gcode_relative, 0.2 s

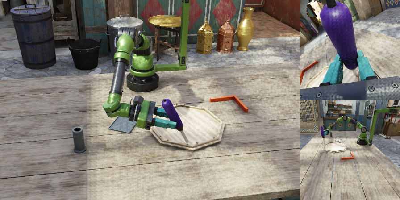R 566 30 904, 27 95 -16, 91 -31 -29, 33. Camera 1481 -205 1527, -86 14 -50, 16 99 1

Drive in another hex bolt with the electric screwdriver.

G91 G1 X3.0 Y13.4 Z14.8 A-2.5 B-0.6 C0.0 S0.5
